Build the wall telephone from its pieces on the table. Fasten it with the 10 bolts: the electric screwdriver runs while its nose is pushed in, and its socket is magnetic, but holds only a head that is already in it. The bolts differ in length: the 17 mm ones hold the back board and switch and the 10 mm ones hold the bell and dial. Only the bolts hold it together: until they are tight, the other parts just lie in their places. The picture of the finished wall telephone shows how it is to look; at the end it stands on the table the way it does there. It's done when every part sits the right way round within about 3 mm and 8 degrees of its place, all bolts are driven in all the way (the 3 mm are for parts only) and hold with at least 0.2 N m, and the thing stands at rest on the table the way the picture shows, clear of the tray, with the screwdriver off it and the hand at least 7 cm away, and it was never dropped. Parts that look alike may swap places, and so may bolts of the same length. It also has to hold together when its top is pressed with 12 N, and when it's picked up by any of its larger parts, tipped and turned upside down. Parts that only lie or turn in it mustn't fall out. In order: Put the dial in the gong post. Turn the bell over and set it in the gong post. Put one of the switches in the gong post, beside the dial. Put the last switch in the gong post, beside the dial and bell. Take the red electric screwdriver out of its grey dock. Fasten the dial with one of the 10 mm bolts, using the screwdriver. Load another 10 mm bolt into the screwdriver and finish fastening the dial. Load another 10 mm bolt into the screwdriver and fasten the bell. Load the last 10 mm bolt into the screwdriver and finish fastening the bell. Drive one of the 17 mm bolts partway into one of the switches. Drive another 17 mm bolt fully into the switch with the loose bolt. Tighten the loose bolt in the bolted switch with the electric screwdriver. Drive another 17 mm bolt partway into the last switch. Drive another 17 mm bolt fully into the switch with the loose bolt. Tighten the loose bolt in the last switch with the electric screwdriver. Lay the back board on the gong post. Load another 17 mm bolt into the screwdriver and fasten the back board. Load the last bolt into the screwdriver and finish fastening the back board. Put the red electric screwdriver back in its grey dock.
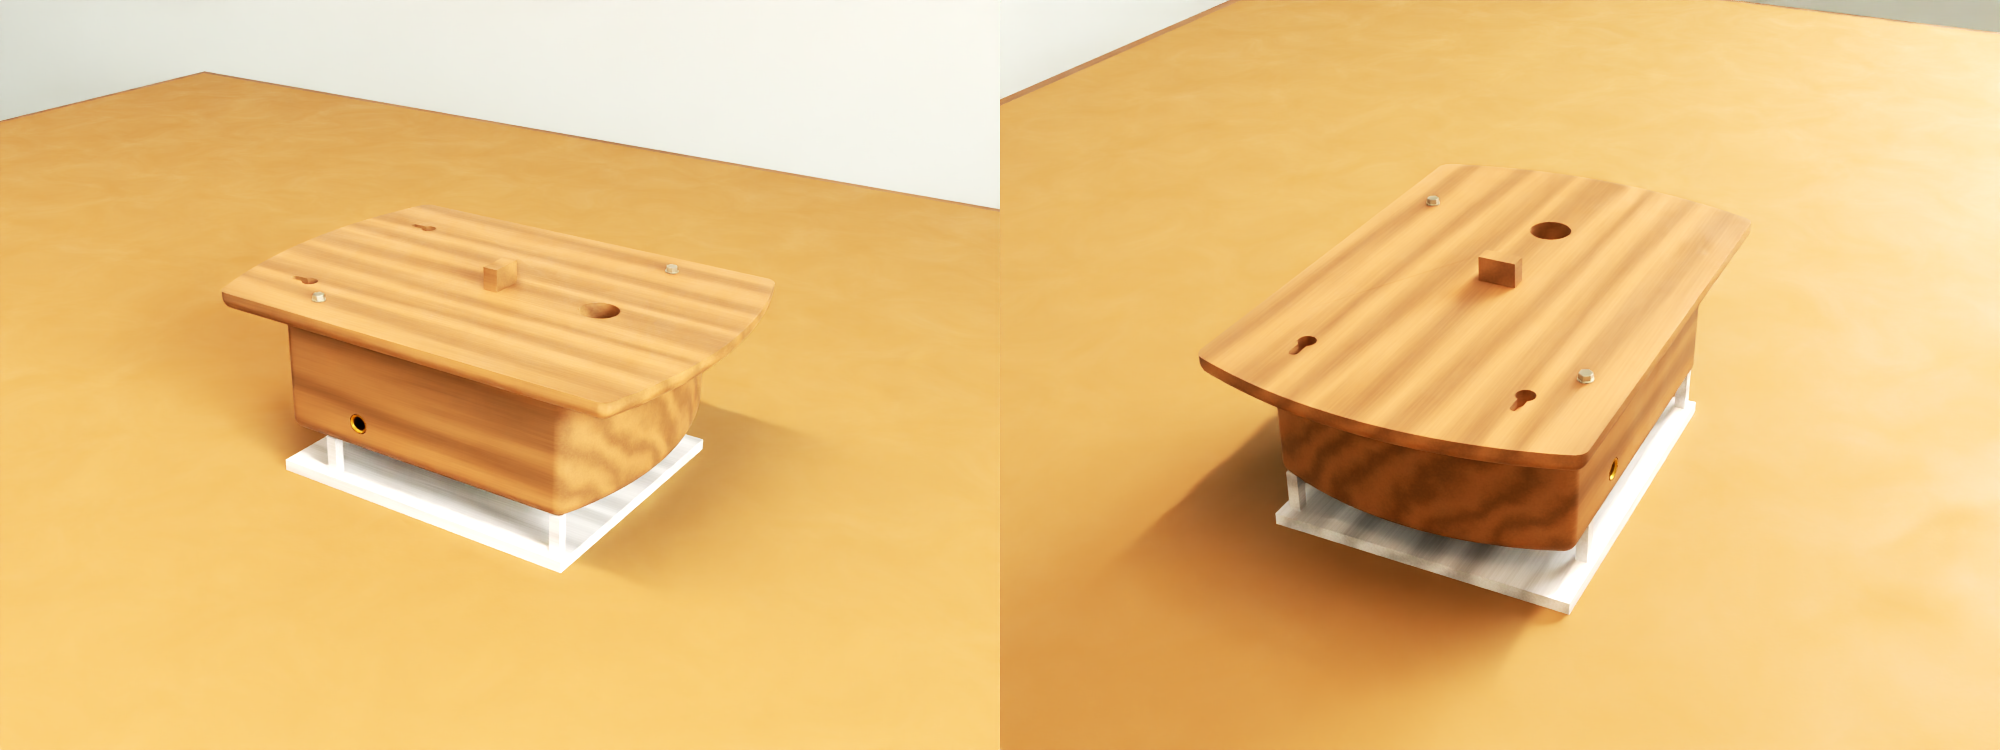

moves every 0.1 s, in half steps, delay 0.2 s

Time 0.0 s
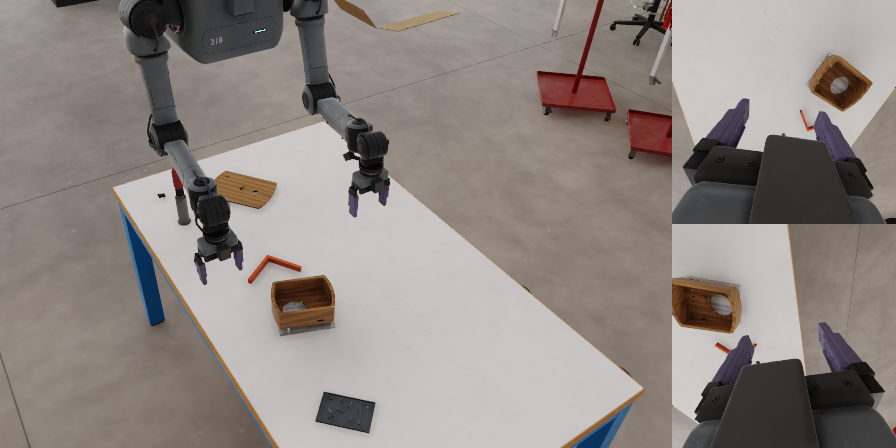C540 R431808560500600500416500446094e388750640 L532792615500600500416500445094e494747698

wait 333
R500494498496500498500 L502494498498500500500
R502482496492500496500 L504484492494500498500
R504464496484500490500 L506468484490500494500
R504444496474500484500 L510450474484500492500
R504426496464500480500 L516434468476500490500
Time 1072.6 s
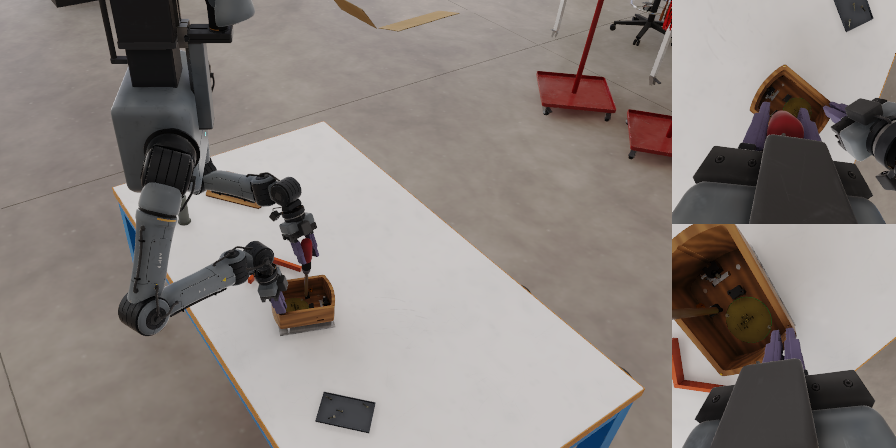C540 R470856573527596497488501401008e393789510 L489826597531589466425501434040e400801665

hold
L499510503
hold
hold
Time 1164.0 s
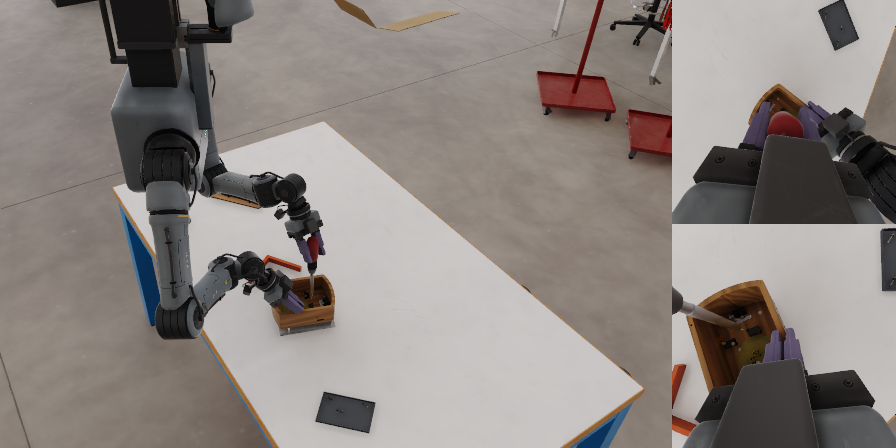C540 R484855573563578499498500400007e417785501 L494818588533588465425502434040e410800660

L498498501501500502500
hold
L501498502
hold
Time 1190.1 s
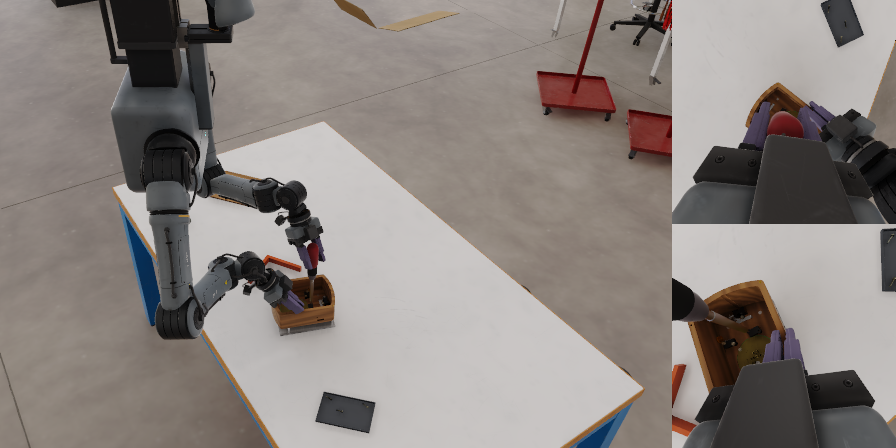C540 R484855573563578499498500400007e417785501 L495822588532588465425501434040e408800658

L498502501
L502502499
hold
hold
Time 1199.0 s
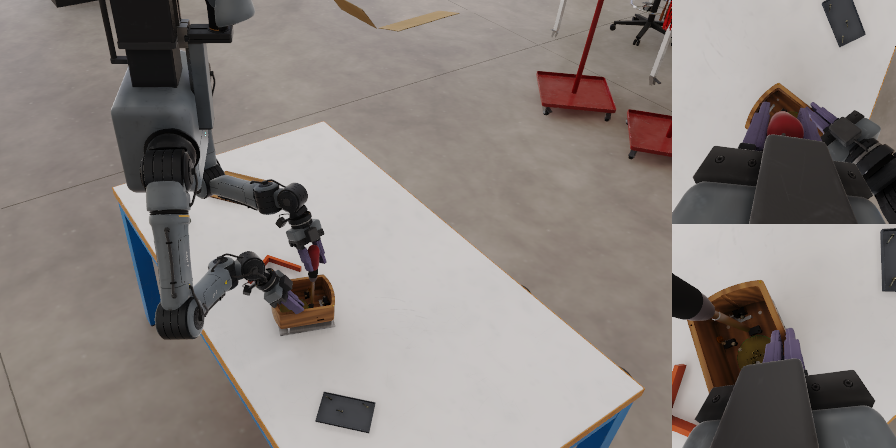C540 R484855573563578499498500400008e417785501 L495824588532588465425501434040e407800658

hold
L498504501
hold
hold
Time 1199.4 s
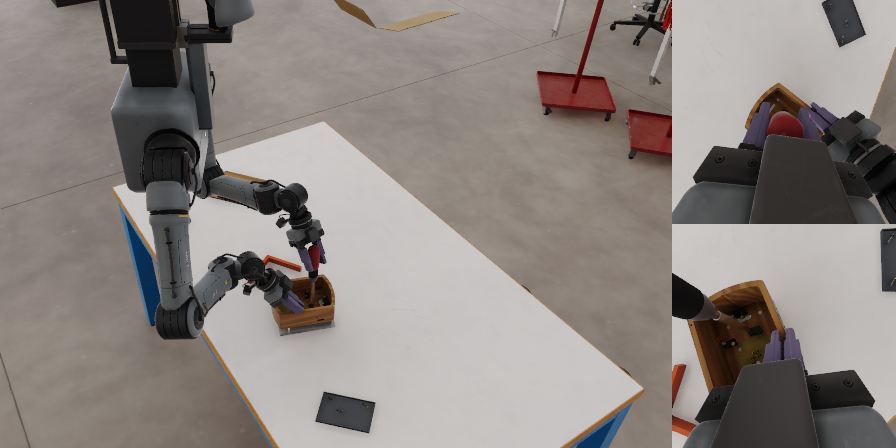C540 R484855573563578499498500400008e417785501 L495824588532588465425501434040e407800658

hold
hold
hold
hold
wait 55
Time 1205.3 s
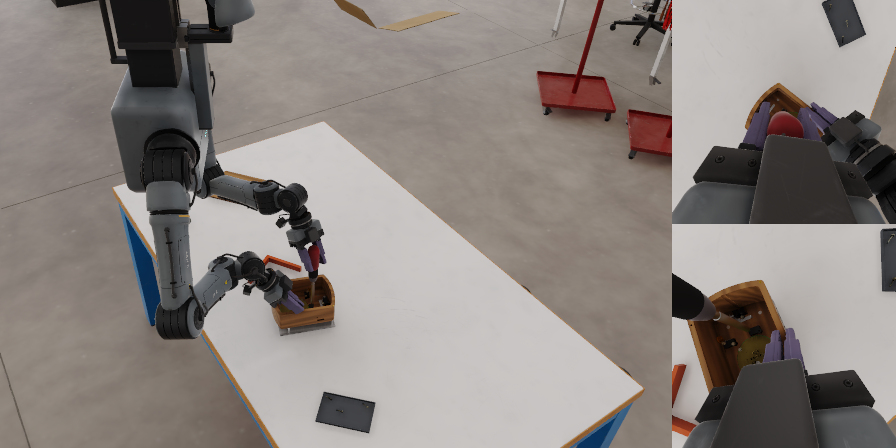C540 R484855573563578499498500400008e417785501 L495824588532588465425501434040e407800658

hold
hold
hold
hold
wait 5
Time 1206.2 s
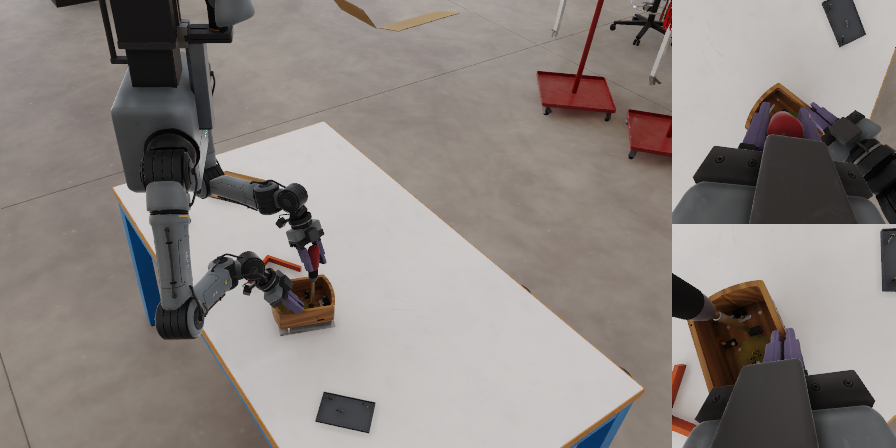C540 R484855573563578499498500400008e417785501 L495824588532588465425501434040e407800658

hold
hold
hold
hold
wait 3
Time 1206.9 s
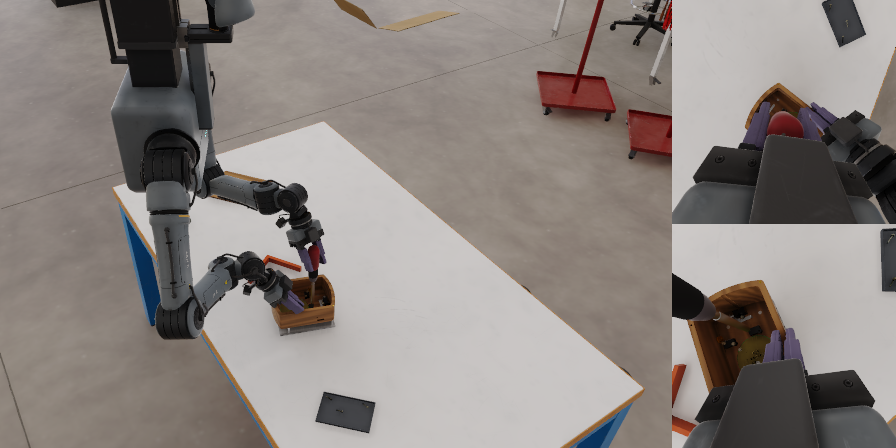C540 R484855573563578499498500400008e417785501 L495824588532588465425501434040e407800658

hold
hold
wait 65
L497502502
L495500503
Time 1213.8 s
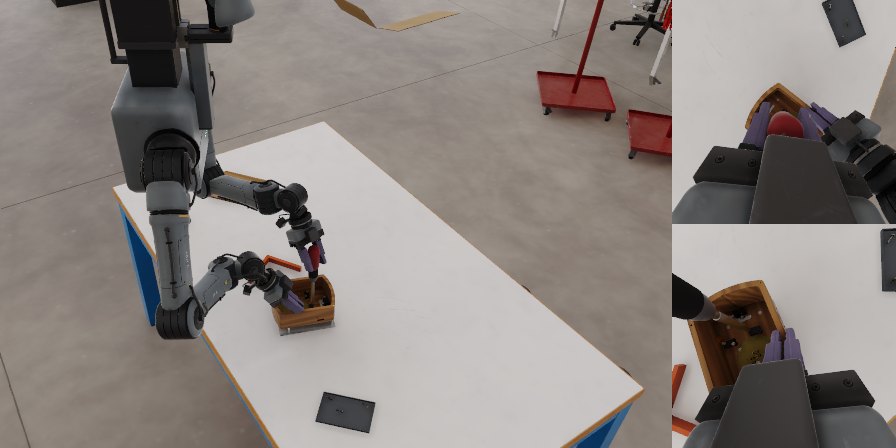C540 R484855573563578499498500400008e417785501 L495824588532588465425501434040e407800658

L498500501
L503498498
L501498502
L499498505
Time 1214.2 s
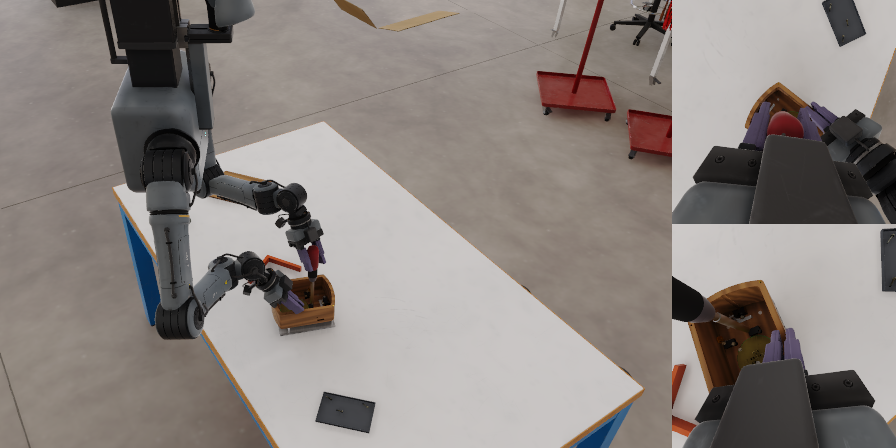C540 R484855573563578499498500400007e417785501 L495825588532588465425501434040e407800658

L498500501
L500500496
L502500499
L502500503
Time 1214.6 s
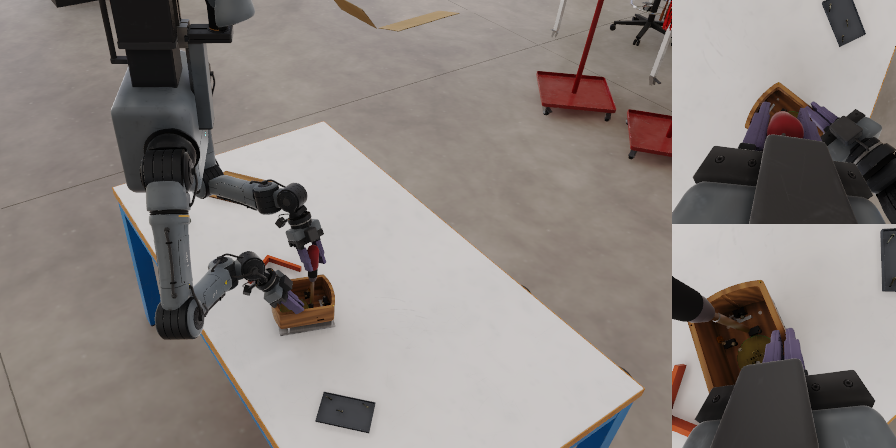C540 R484855573563578499498500400007e417785501 L495824588532588465425502434040e407800658

L498498501
L496498500
L500498500
L503498498
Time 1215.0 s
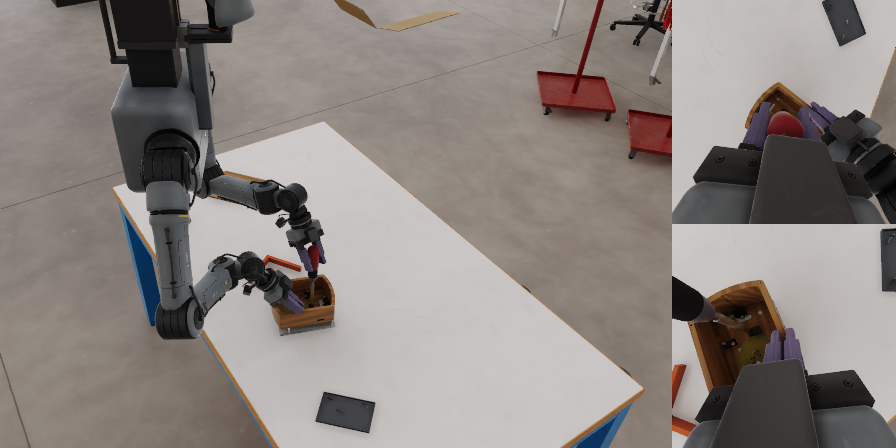C540 R484855573563578499498500400008e417785501 L495824588532588465425502434040e407800658

L501498502
L499500505
L499500503
L501500497
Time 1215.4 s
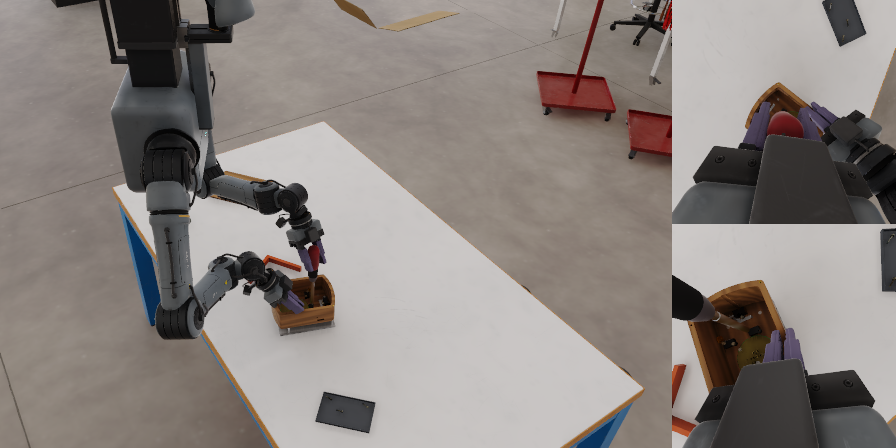C540 R484855573563578499498500400008e417785501 L495824588532588465425501434040e407800658

L502500499
L502500503
L497500502
L494500501
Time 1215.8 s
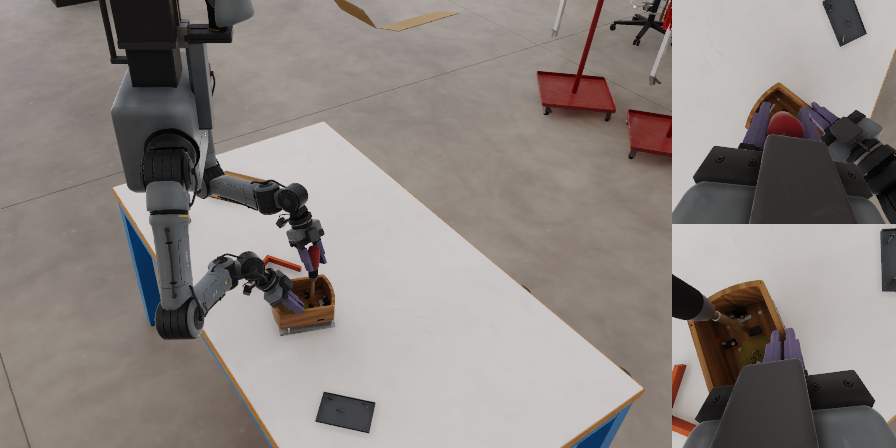C540 R484855573563578499498500400007e417785501 L495825588532588465425501434040e407800657

L499500498
L505500497
L503500498
L498500501
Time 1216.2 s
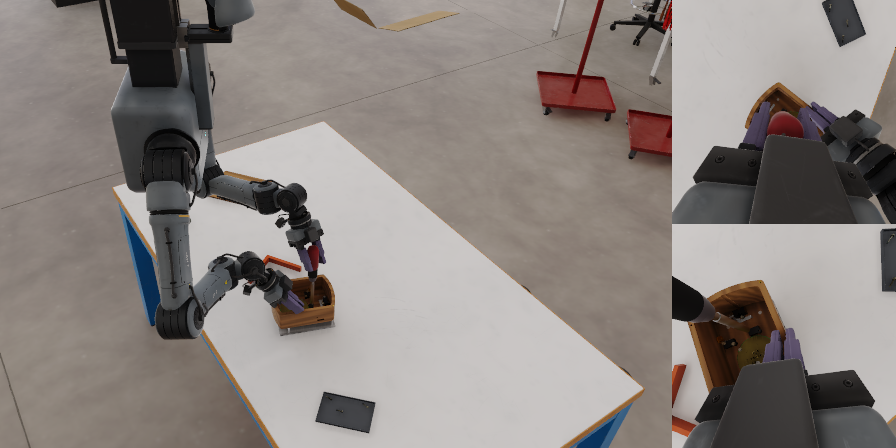C540 R484855573563578499498500400007e417785501 L495825588532588465425501434040e408800658

hold
hold
hold
hold
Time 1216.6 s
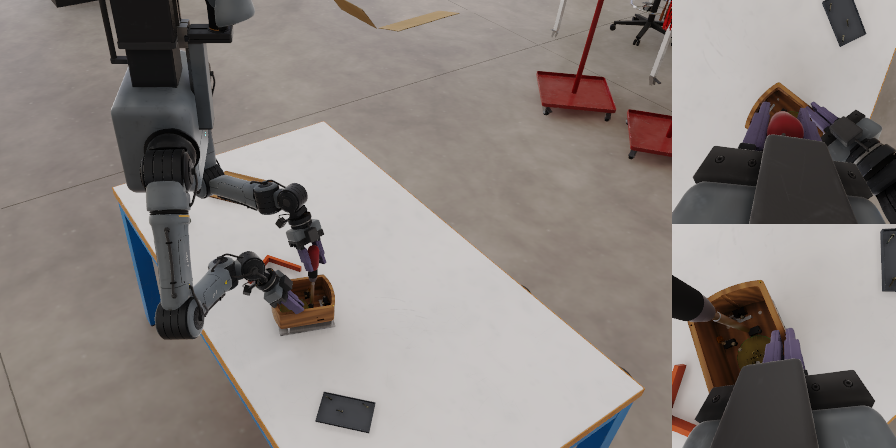C540 R484855573563578499498500400007e417785501 L495825588532588465425501434040e407800658

hold
hold
hold
hold
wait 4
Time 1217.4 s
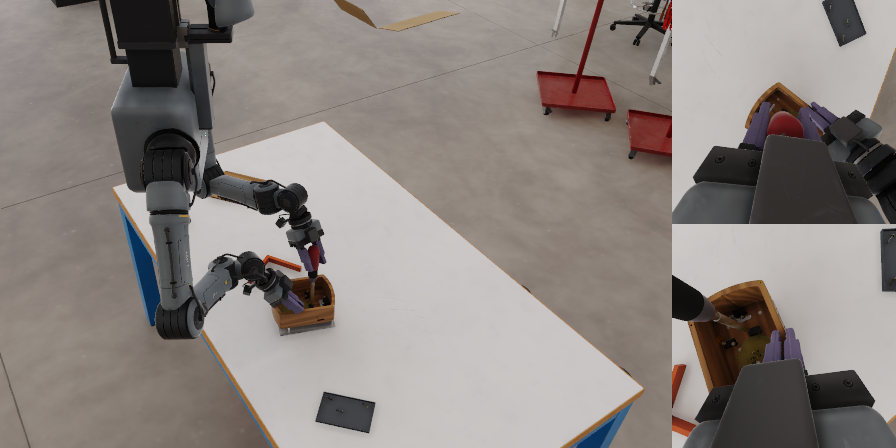C540 R484855573563578499498500400008e417785501 L495825588532588465425501434040e407800658

hold
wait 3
L500502500
hold
hold
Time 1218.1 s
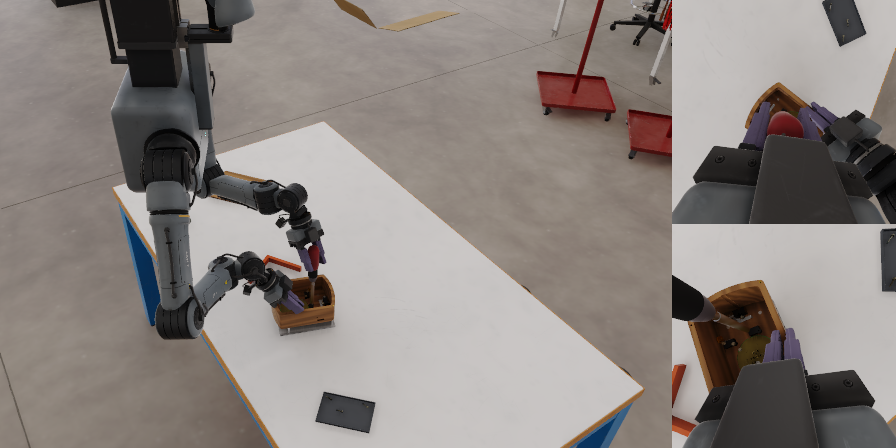C540 R484855573563578499498500400008e417785501 L495825588532588465425501434040e407800658

hold
L498502501
hold
hold
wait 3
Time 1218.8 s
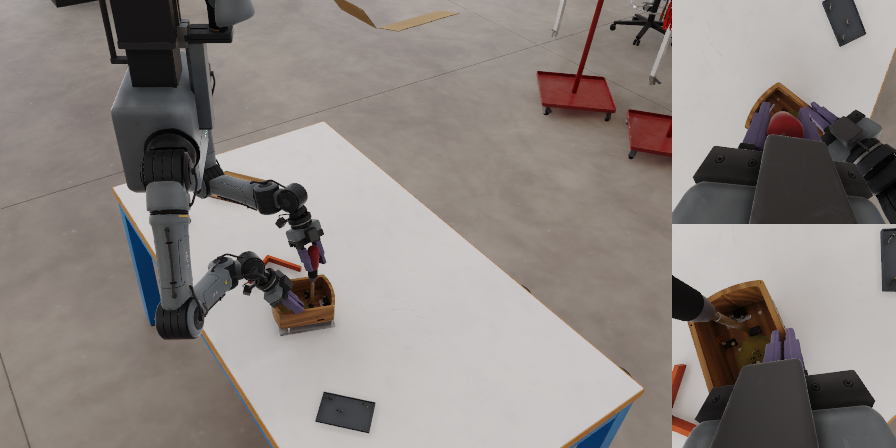C540 R484855573563578499498500400008e417785501 L495825588532588465425501434040e407800658

hold
hold
hold
hold
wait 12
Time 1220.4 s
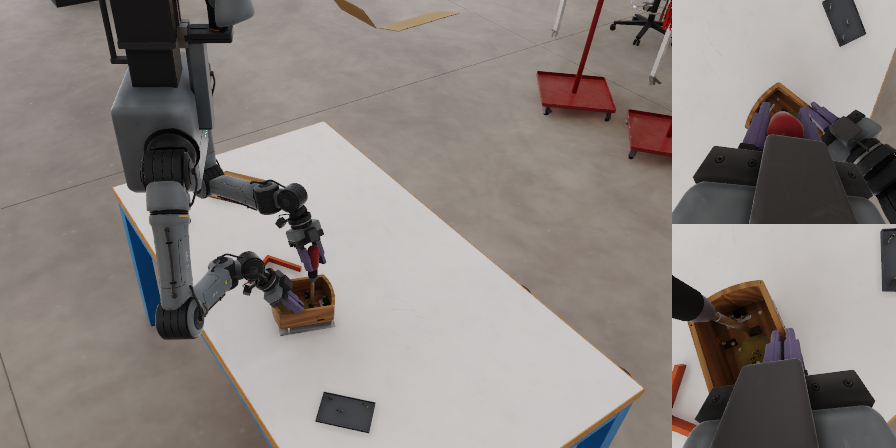C540 R484855573563578499498500400008e417785501 L495825588532588465425501434040e407800658

hold
hold
hold
hold
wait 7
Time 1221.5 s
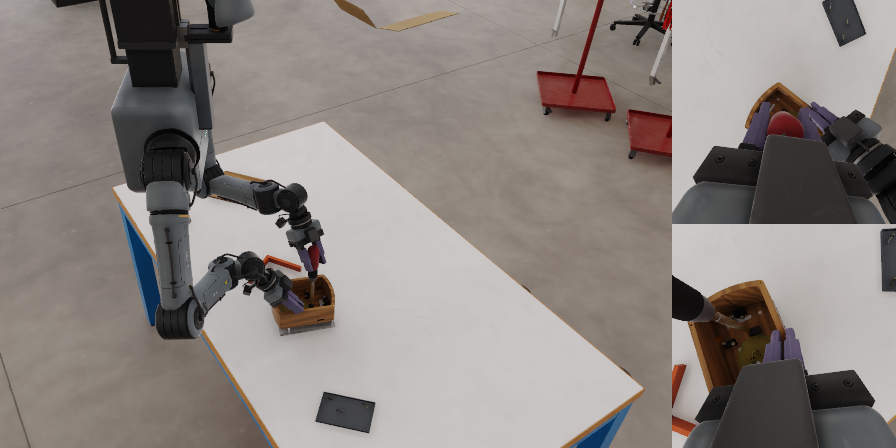C540 R484855573563578499498500400008e417785501 L495825588532588465425501434040e407800658

hold
hold
hold
hold
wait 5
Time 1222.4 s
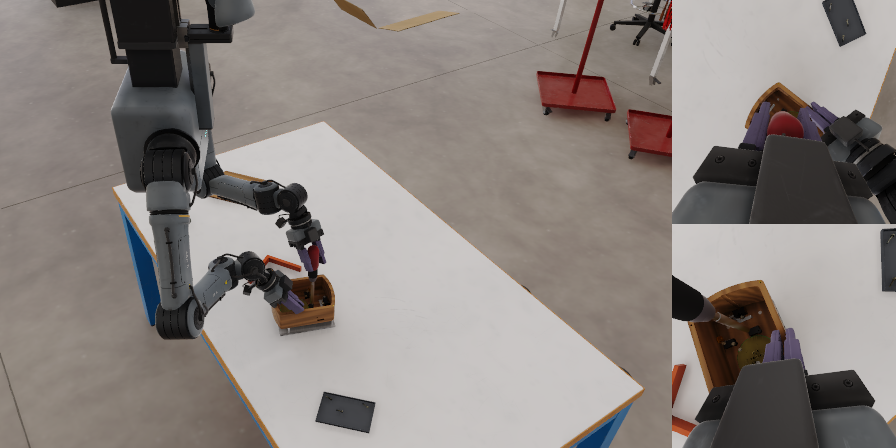C540 R484855573563578499498500400008e417785501 L495825588532588465425501434040e407800658

hold
hold
hold
hold
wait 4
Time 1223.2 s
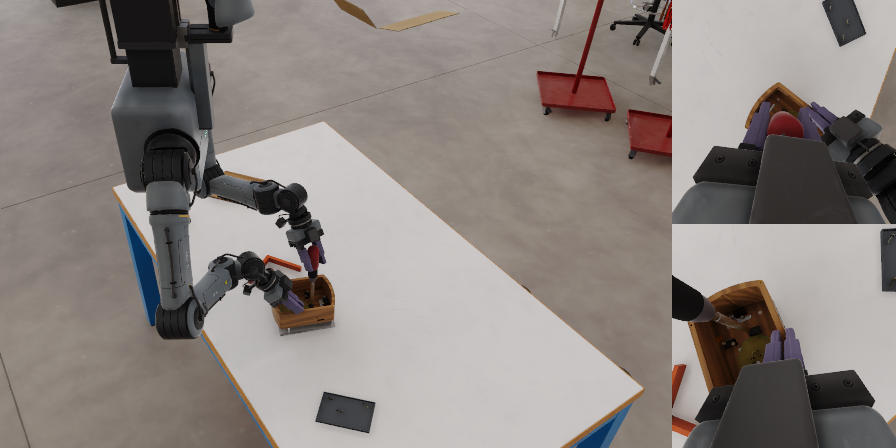C540 R484855573563578499498500400008e417785501 L495825588532588465425501434040e407800658

hold
hold
hold
hold
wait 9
